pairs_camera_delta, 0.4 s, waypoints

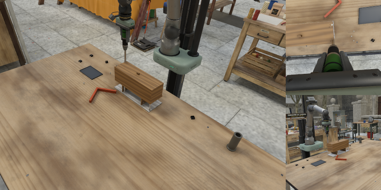R -103 -329 1221, -5 77 64, -72 -47 51, 33. Base. Camera 1620, 6 -76 -65

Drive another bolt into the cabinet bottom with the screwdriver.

position x=-2 y=-7 z=-2 rotation rx=+0.5 ry=-3.8 rz=-2.4 grip=-33
